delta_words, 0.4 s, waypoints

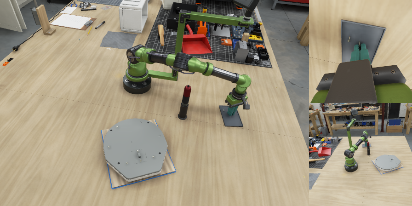R 454 880 836, 0 100 0, 93 0 36, 6. Camera 896, 3 70 71, 100 -5 0

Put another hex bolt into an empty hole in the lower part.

R left 6 up 22 near 5 ccw 1 close 6
